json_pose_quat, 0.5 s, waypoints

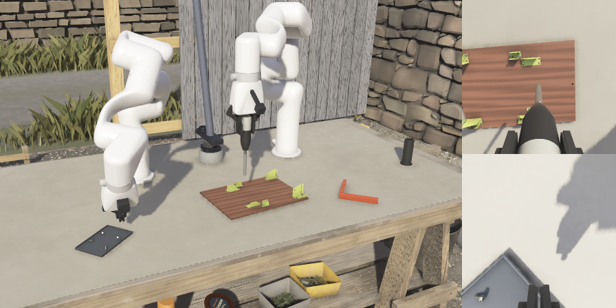R 442 -480 64, -47 7 -88, 7 100 5, 2. L 428 -60 280, 0 -1 -100, 0 -100 1, 34. Camera 1772 -748 765, -84 40 -36, 43 91 1
{"right": {"position": [0.442, -0.480, 0.064], "rotation": [0.241, -0.026, -0.970, -0.032], "gripper": 0.002}, "left": {"position": [0.428, -0.060, 0.280], "rotation": [0.003, 1.000, -0.001, 0.000], "gripper": 0.034}}

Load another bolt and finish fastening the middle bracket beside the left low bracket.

{"right": {"position": [0.473, -0.390, 0.095], "rotation": [0.157, 0.183, -0.955, -0.171], "gripper": 0.000}, "left": {"position": [0.428, -0.060, 0.281], "rotation": [0.003, 1.000, -0.001, 0.001], "gripper": 0.020}}
